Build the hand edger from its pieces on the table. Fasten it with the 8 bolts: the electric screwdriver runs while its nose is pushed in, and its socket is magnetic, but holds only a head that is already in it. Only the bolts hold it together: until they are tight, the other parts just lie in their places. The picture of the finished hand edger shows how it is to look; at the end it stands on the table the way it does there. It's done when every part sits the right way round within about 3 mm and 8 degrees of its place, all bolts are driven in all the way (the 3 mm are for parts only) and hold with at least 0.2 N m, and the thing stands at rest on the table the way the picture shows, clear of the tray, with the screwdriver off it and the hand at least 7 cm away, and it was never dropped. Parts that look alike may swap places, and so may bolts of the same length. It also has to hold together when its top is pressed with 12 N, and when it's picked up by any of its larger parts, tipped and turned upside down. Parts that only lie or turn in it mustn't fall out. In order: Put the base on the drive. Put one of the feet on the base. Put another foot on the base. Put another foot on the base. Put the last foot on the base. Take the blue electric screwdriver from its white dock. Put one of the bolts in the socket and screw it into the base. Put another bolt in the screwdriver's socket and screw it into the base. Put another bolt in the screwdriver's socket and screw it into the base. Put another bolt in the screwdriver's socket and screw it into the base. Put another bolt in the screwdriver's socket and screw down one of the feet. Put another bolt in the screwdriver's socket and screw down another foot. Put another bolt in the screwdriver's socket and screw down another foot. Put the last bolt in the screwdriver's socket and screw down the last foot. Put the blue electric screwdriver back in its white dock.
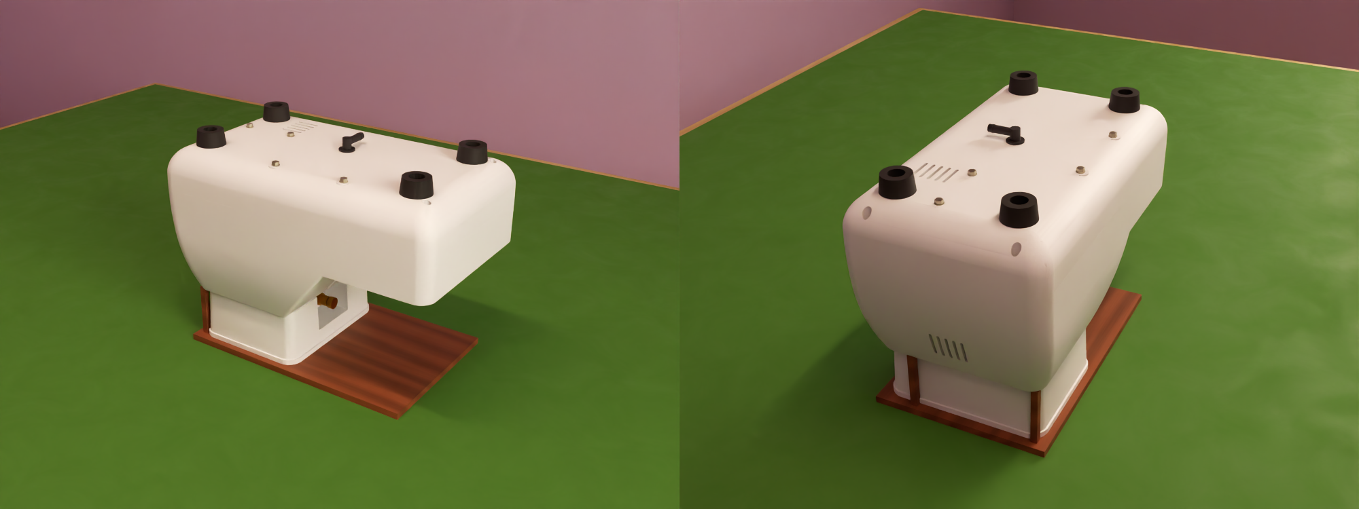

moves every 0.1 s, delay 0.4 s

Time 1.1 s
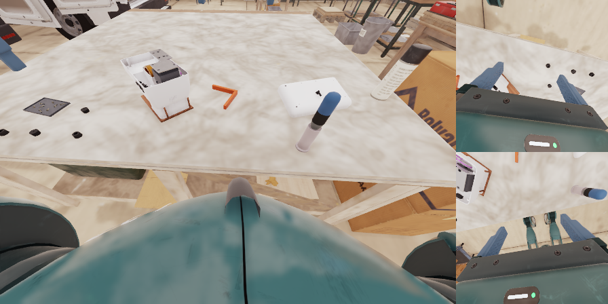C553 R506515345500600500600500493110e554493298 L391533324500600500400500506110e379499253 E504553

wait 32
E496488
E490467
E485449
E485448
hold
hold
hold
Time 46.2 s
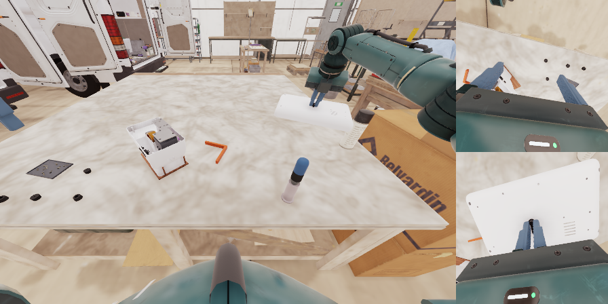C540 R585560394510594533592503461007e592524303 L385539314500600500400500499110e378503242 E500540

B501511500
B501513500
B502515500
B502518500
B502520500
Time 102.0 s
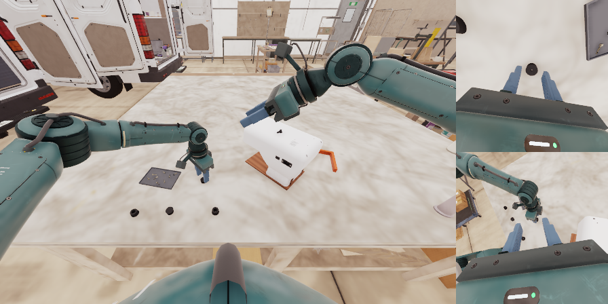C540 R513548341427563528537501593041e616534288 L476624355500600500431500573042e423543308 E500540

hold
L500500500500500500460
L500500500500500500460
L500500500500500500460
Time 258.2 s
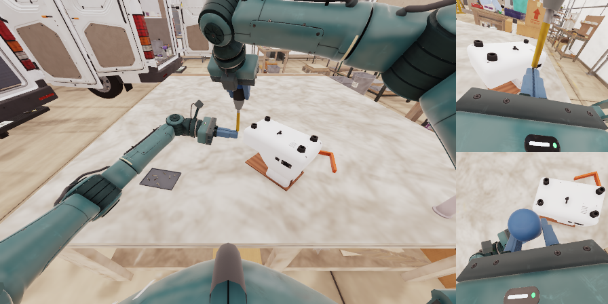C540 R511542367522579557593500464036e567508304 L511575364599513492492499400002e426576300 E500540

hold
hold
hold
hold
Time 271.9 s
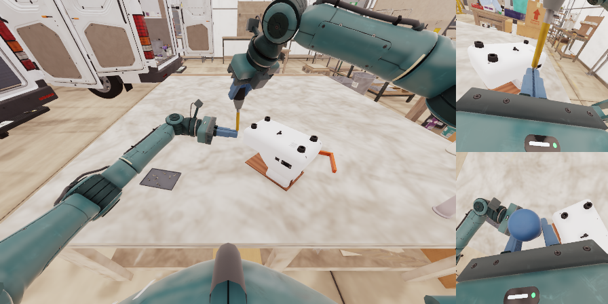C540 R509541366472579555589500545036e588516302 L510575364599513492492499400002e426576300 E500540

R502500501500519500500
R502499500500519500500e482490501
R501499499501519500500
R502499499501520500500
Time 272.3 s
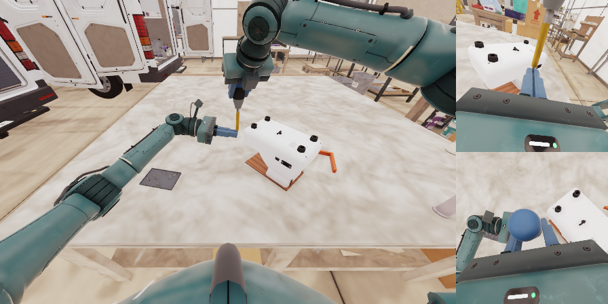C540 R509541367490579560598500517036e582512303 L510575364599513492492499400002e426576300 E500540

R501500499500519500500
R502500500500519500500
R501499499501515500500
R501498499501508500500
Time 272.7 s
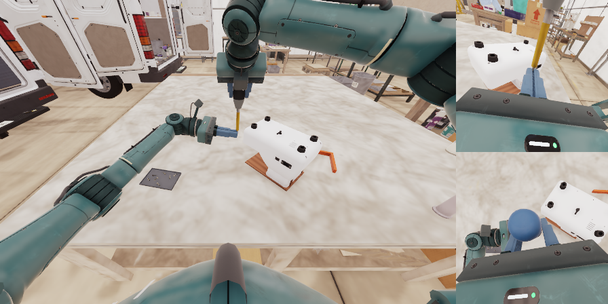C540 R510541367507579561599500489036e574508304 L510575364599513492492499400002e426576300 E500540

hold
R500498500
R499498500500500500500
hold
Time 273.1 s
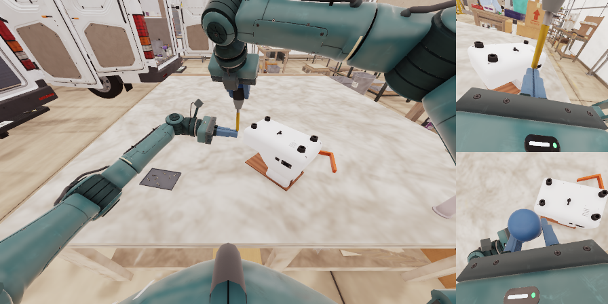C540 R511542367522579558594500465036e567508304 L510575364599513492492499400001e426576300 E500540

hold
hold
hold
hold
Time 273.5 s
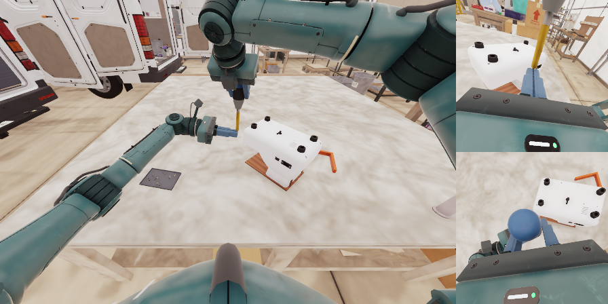C540 R511541367522579557593500464036e567508304 L510574364599512492492500400001e426576300 E500540

hold
L500501500500500500514
L500501500500500500511
hold
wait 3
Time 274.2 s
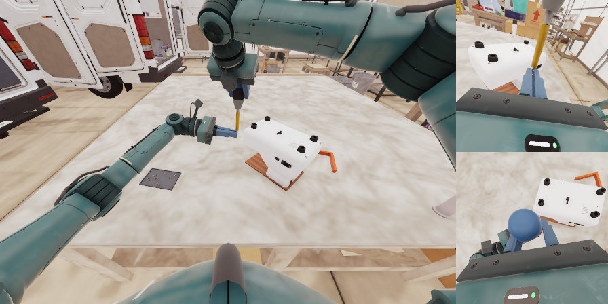C540 R511541367522579557593500464036e567508304 L510575364599512492492499400012e426576300 E500540

hold
hold
hold
hold
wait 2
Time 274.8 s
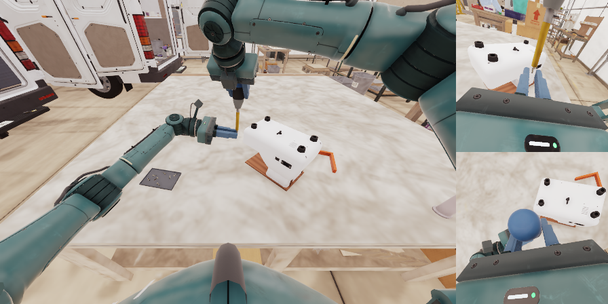C540 R511541367522579557593500464036e567508304 L510575364599512492492499400012e426576300 E500540

hold
hold
hold
hold
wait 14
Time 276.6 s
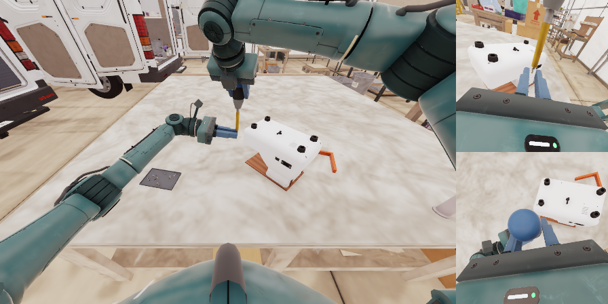C540 R511541367522579557593500464036e567508304 L510575364599512492492499400012e426576300 E500540

hold
hold
hold
hold
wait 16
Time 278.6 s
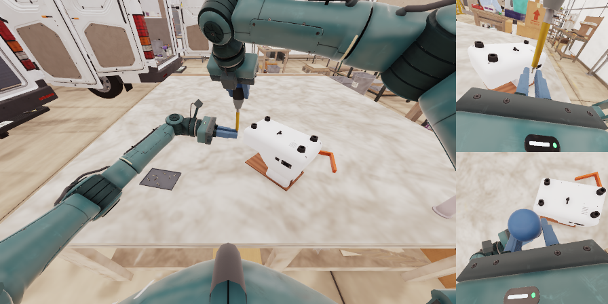C540 R511541367522579557593500464036e567508304 L510575364599512492492499400012e426576300 E500540

hold
hold
hold
hold
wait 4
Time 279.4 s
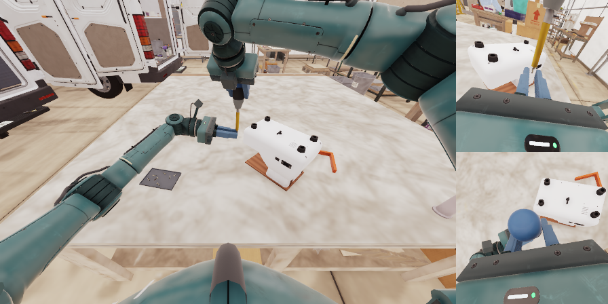C540 R511541367522579557593500464036e567508304 L510575364599512492492499400012e426576300 E500540

hold
R501496500 L498500500500500501500
R501491500 L494500500501501501496
R505482502 L487499500503503503500
R510474505e501488494 L481500500504504505500
R520471511 L476501500507507508500
R530474517 L473503500509509510500
R539482523 L472505500510510512500
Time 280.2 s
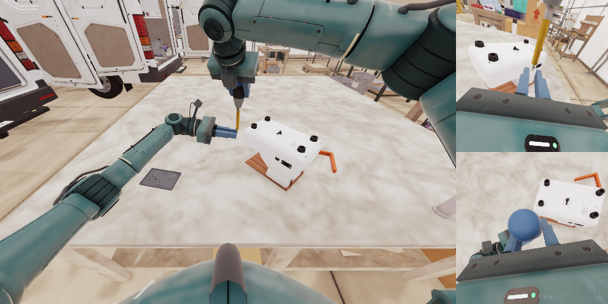C540 R511539367522579557593500465036e567506304 L509575364599514491491500400008e425575301 E500540

R543491527 L471507499510510512500
R544500527 L472508498510511512500
R544505527e518507499 L471509498510511512500
R543510527 L472510498510510512500
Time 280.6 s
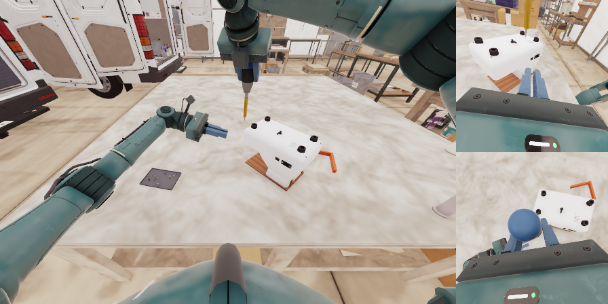C540 R521528373522579557594500465036e572504302 L498576364595527483480509403006e423568303 E500540

R542514527 L471511498510510512500
R537519524 L471512498510510512500
R534522522500501500500 L471512499510511512500
R525523516 L471513499510511512500
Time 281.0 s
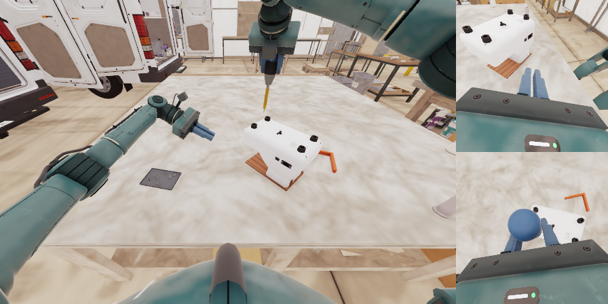C540 R540529385522579557593500465036e580507302 L485579363585547474462518409006e421561305 E500540

R517523511e508510502 L471514498510510512500e492489499
R509519506 L471515498510510512500
R503515503 L472515499510510512500
R500511501 L473517499510510512500
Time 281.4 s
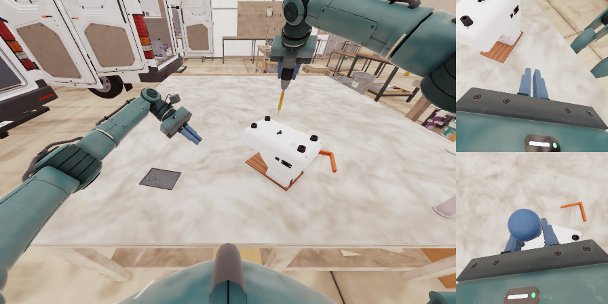C540 R557539396522579557593500464036e584514303 L472585363569566471443523421006e420556306 E500540

R500505500 L473517499510510512500
L474518499510511512500
L475519499510510512500
R500499500 L476520500510510512500
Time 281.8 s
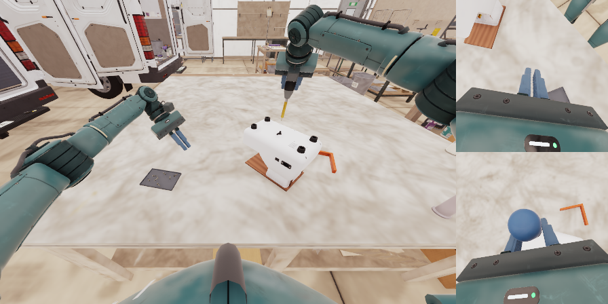C540 R559547398522579557593500464036e586518304 L461592362554580472430523432006e415555304 E500540

L477521500510510512500
L479522499510510512500
L481524499510510511500
L484525500510510511500e488503492
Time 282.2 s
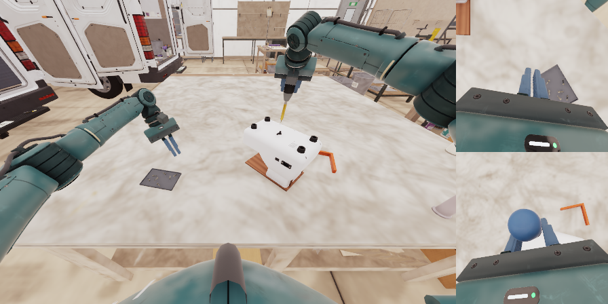C540 R559547398522579557593500464036e587518304 L449601362532592479416518449006e410556301 E500540

L485526501510510512500
L489526501508509510500
L493525501506507508500
L497522501505504505500
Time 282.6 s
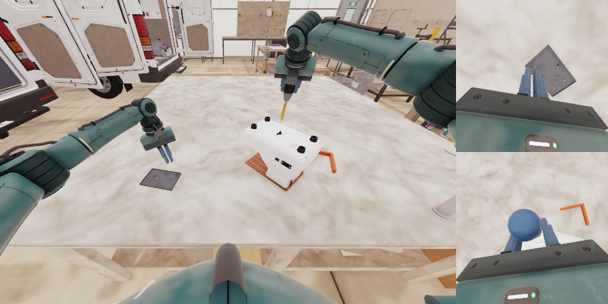C540 R559547398522579557593500464036e587518304 L441609362516598488408510462006e405558298 E500540

L500518500
L500512500
L500507500
hold
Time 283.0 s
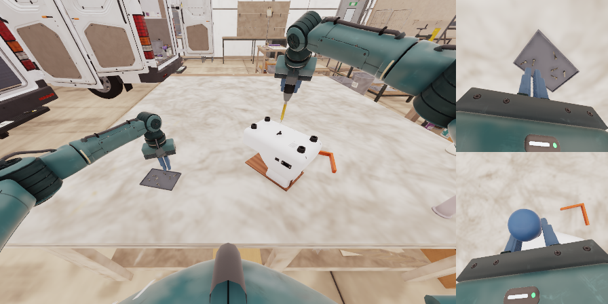C540 R559547398522579557593500464036e587518304 L437620362501600498403501474006e403560296 E500540

hold
hold
hold
hold
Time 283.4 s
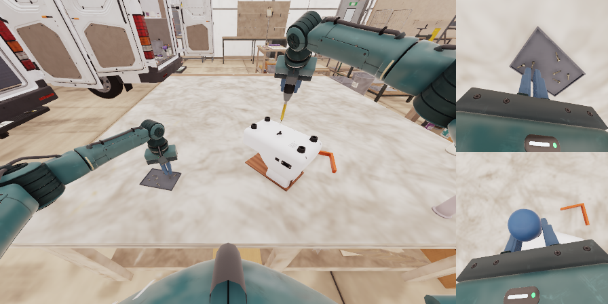C540 R559547398522579557593500464036e587518304 L437625362500600500403500475006e403562296 E500540

hold
hold
hold
hold
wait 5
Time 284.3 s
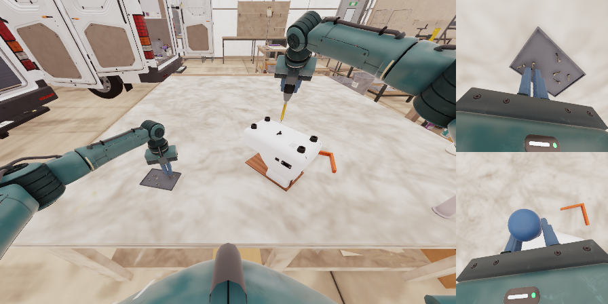C540 R559547398522579557593500464036e587518304 L437625362500600500403500475006e403562296 E500540

hold
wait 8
R500501500
R500503501
R500505501
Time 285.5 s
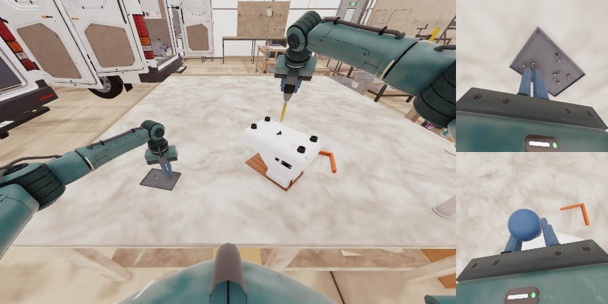C540 R559547398522579557593500464036e587518304 L437625362500600500403500475006e403562296 E500540

R500504500
R499502499
R499501499
R499502500
R500502500
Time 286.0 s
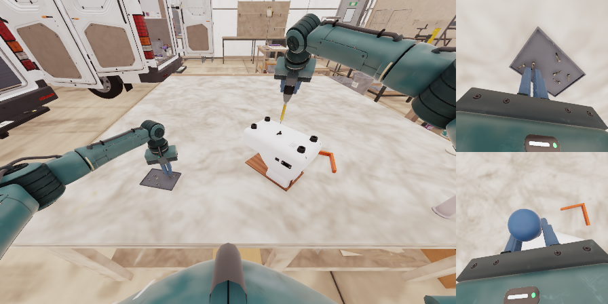C540 R559549398522579557593500464036e587519304 L437625362500600500403500475006e403562296 E500540

hold
hold
hold
hold
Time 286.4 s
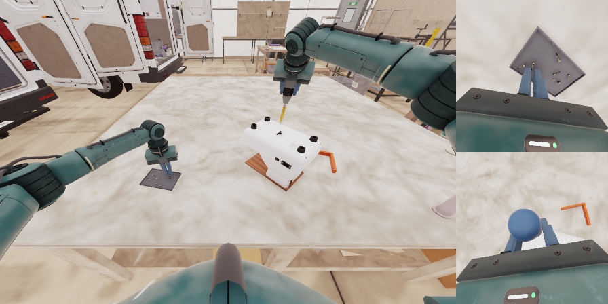C540 R559551399522579557593500464036e587520304 L437625362500600500403500475006e403562296 E500540

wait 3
R500500499
R500503499
R499504500
R500504500
R500503499
R500504499
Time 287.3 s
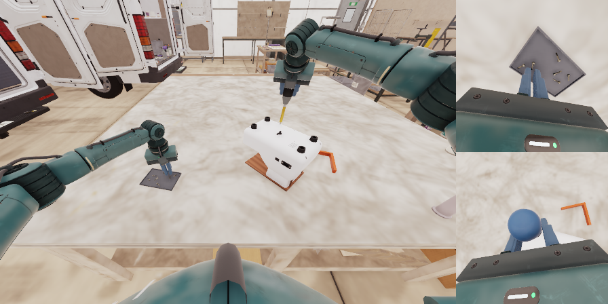C540 R559551398522579557593500464036e587520304 L437625362500600500403500475006e403562296 E500540

R500505500
R500506500
hold
R500506500
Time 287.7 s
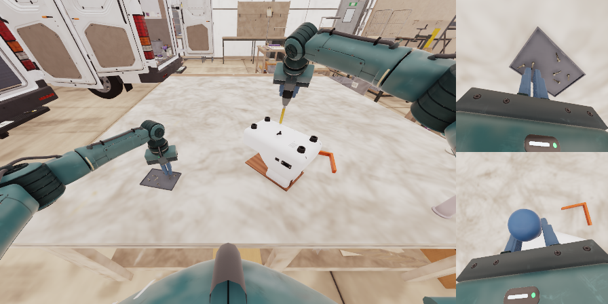C540 R559552398522579558593501464036e588520304 L437625362500600500403500475006e403562296 E500540

hold
hold
hold
hold
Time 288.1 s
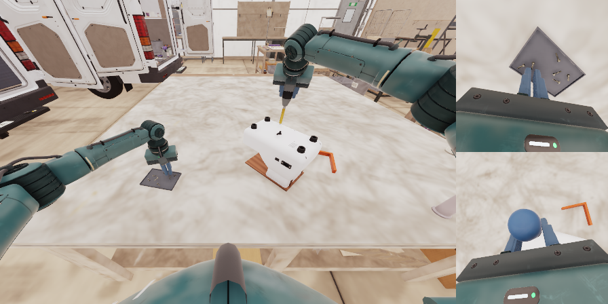C540 R559553399522579558593501464036e588521304 L437625362500600500403500475006e403562296 E500540

hold
Re500528506
R500506500
hold
